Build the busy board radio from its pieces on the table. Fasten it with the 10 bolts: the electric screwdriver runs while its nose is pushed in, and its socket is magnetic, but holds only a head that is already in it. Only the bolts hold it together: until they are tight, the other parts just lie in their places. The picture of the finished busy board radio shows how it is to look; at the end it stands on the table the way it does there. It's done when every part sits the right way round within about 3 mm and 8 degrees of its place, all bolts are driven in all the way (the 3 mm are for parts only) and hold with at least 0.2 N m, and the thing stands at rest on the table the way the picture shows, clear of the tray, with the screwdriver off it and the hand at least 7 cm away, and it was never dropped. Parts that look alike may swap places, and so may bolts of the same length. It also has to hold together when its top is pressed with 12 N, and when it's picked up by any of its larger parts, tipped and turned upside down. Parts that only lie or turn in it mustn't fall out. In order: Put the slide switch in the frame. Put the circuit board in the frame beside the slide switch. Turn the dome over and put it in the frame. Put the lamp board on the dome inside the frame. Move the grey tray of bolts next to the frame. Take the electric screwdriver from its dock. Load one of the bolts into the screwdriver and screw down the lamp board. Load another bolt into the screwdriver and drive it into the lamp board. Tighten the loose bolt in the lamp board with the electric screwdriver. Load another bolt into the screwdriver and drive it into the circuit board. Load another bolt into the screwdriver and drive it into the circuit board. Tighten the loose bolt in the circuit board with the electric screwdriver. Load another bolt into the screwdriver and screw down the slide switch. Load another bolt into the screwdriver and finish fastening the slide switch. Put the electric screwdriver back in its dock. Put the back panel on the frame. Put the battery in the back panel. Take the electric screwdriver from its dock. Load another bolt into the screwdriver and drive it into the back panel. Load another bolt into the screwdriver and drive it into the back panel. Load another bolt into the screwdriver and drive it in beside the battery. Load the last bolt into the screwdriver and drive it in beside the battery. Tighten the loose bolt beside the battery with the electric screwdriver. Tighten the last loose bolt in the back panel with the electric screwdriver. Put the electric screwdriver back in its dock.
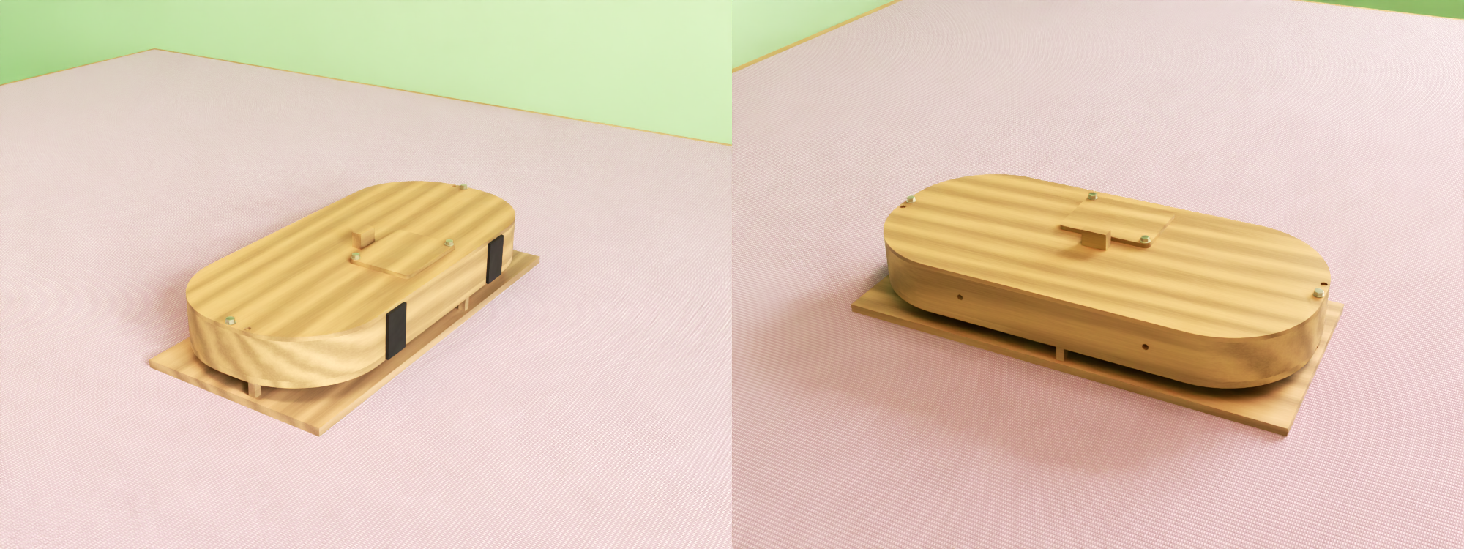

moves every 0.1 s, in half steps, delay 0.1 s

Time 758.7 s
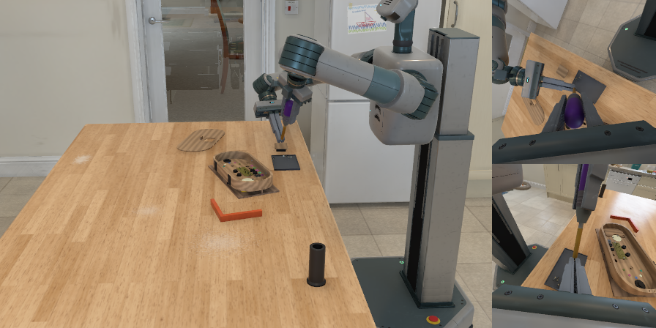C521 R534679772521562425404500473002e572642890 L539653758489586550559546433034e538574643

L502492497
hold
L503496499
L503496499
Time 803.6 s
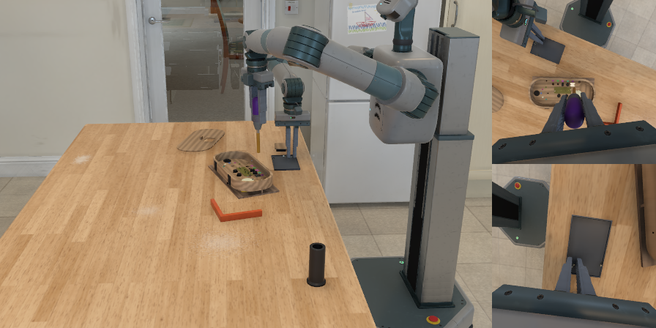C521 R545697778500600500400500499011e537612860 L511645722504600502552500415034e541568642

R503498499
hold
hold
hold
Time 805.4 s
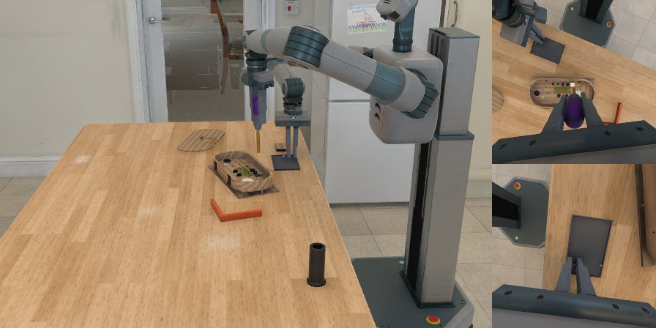C521 R545697778500600500400500499011e537612861 L511645722503600502552500415034e541568642

R503498499
hold
R503498499
hold
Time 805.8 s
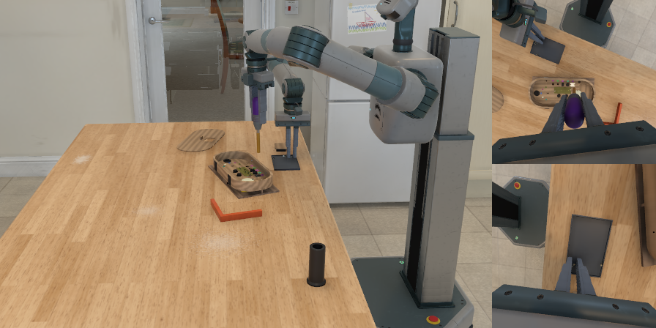C521 R545697778500600500400500499011e537613861 L511645722503600502552500415034e541568642

hold
hold
hold
hold
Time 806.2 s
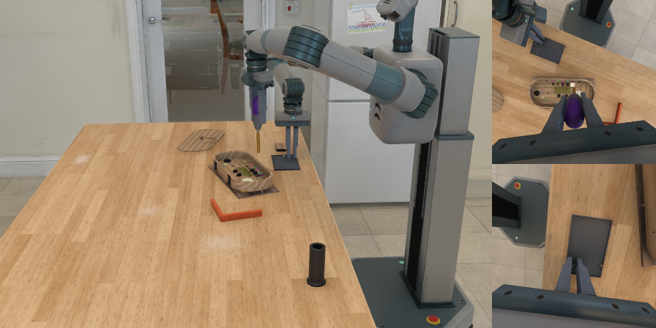C521 R545697778500600500400500499011e537613861 L511645722504600502552500415034e541568642

hold
hold
hold
hold
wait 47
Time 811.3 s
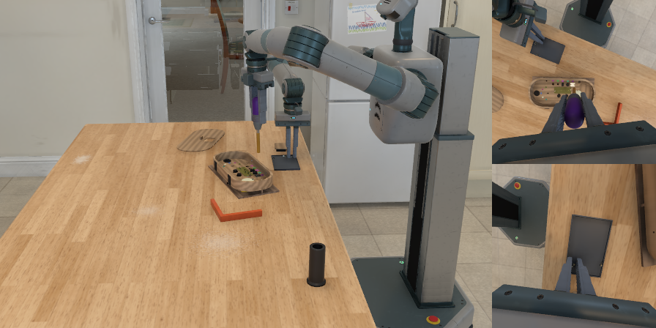C521 R545697778500600500400500499011e537613861 L511645722504600502552500415034e541568642

hold
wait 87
R500498500
R499494502
R498490508500500500504
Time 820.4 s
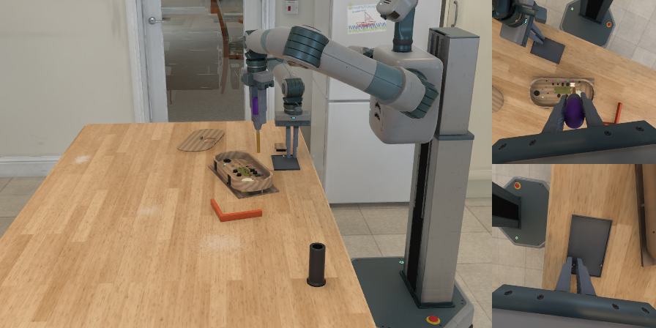C521 R545697778500600500400500499011e537613861 L511645722504600502552500415034e541568642

R494490519
R489490531503500499504
R486494540
R484496544503498499500
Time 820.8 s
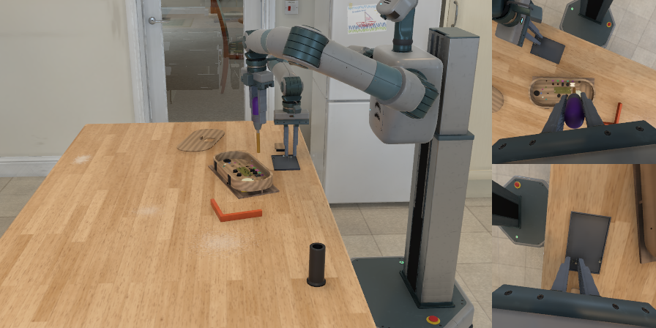C521 R544696780500600500400500498019e539612863 L511645722504600502552500415034e541568642

R486500536
R492502526
R497502514502500501500
hold
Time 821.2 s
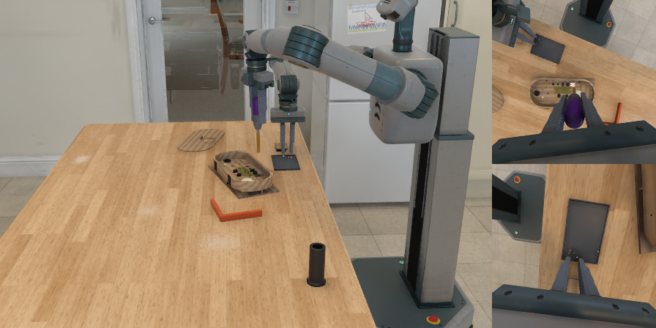C521 R541696787501600501400501498019e544611869 L511645722503600502552500415034e541568642

hold
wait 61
R503500499
R503502499
R502506497
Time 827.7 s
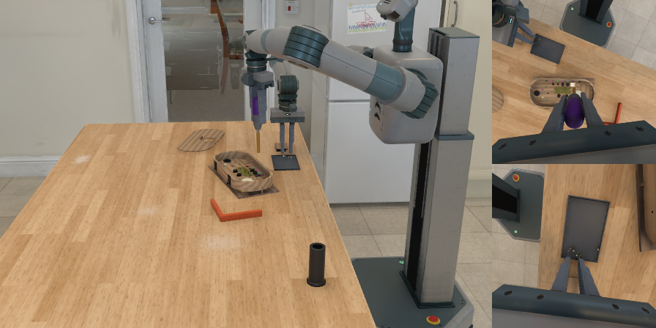C521 R541696788500600501400500498019e544611869 L511645722504600502552500415034e541568642

R501506494
R503504490500498500500
R503502486
R504500481
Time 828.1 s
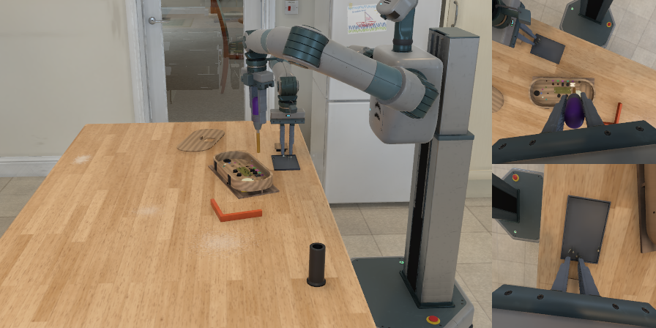C521 R541697787500600501400500498019e543612869 L511645722504600502552500415034e541568642

R504500477
R503498474
R502498471e479496472
R501498473
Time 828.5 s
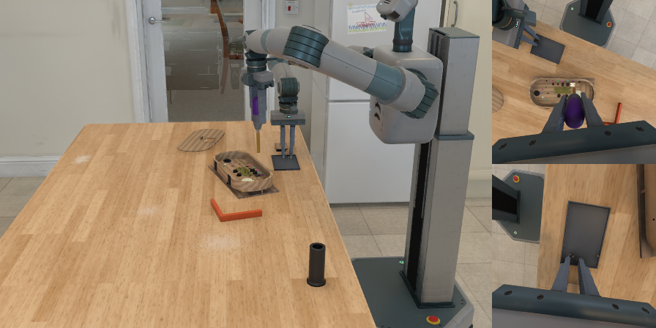C521 R541697784500600501400500497019e541613865 L511645722504600502552500415034e541568642

R501498473
R501498473
R502498471
R502498471
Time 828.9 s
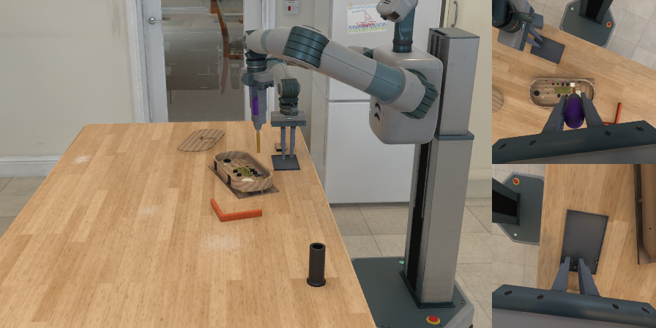C521 R541697779500600501400500497019e538612861 L511645722503600502552500415034e541568642

R502498471
R504498472
R502496476
R502492485
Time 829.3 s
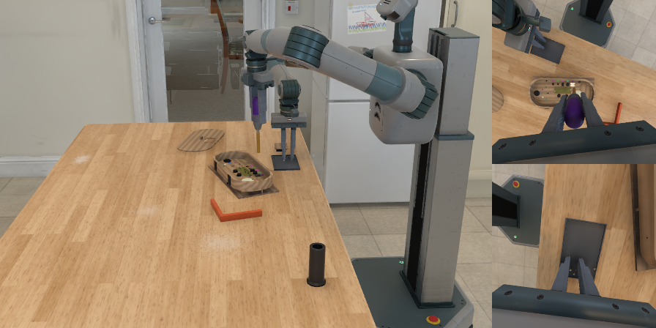C521 R541697775500600501400500497019e535613856 L511645722503600502552500415034e541568642

R500488496500500500523
R500482512
R499476527500500500540
R496472539500500500531
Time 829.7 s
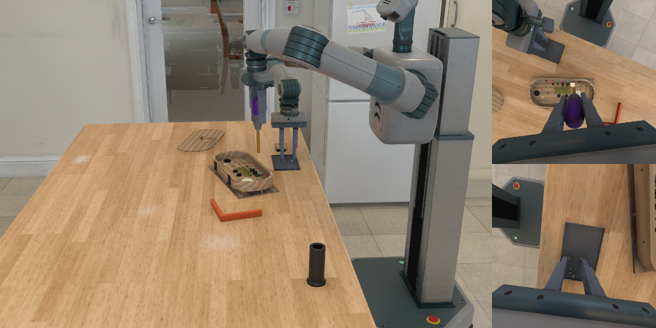C521 R541696773500600501400500497042e534612855 L511645722504600502552500415034e541568642

R496472544500500500530
R495478541
R497484533e523484532
R498490520
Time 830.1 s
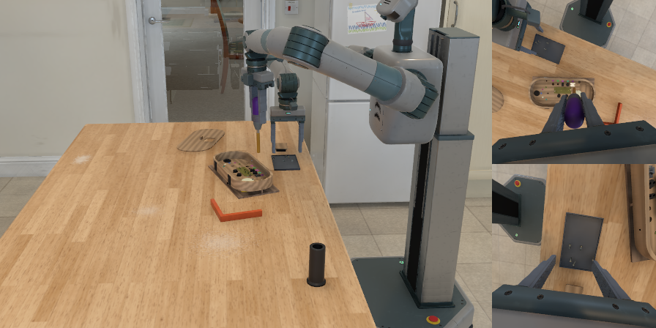C521 R540692780500600501400500497089e539609862 L511645722503600502552500415034e541568642

hold
hold
hold
hold
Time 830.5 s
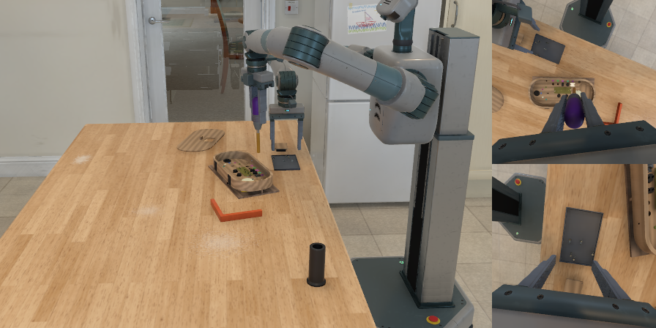C521 R540691782500600501400501497089e540607865 L511645722504600502552500415034e541568642

R503498499
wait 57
R502494501
R502488501
R503476499
R502462497
R500454491500500500478
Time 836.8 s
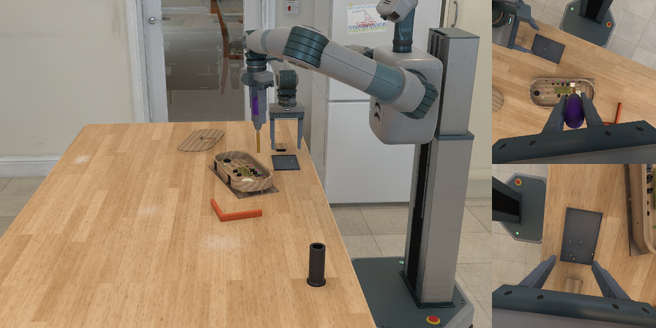C521 R540689783500600501400501497089e541607865 L511645722504600502552500415034e541568642

R497460482500496500500
R494478471500494500460
R490504462502492501460
R489530459502492501468
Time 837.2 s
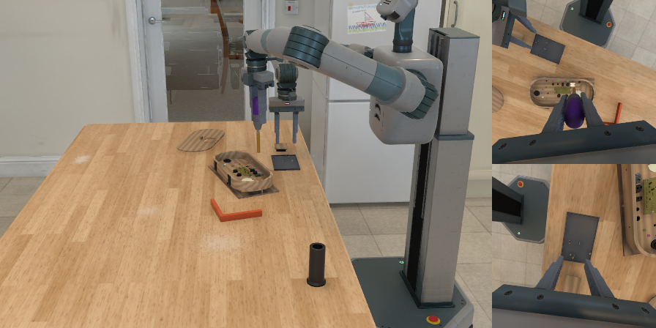C521 R539683780500600501400500495041e540603863 L512645722503600502552500415034e541568642

R490548465500492500500
R494554474
R498550483e488532481
R500542491 Le497502501
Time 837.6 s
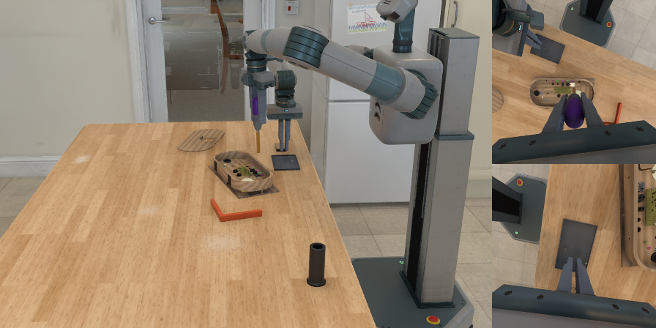C521 R537690774501600502400501491008e535607856 L511645722504600502552500415034e541568642

R500530496
R501518498
R503512499
hold
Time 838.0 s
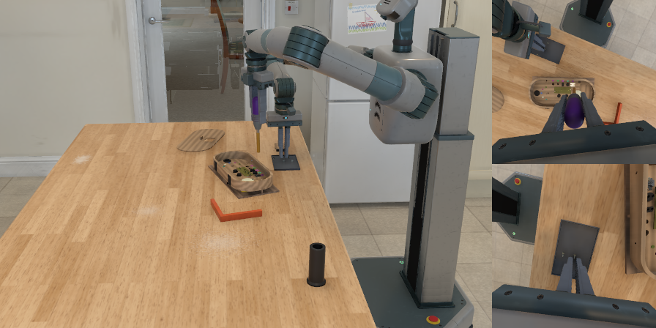C521 R537696773500600502400501491008e534610855 L511645722503600502552500415034e541568642

hold
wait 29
R500498500501502503500
R500500500
hold
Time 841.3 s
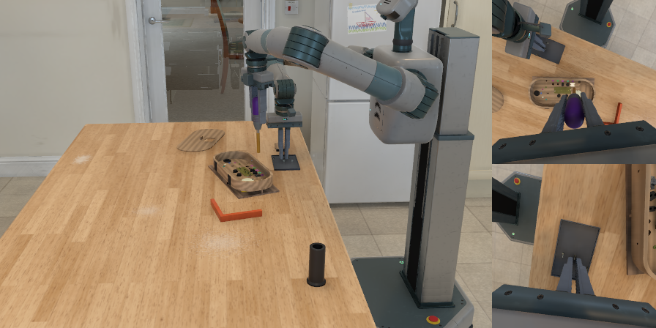C521 R537697773500600501400500491008e534611855 L511645722504600502552500415034e541568642

R501502498500502500500
R501502498
R500504500
R502506501
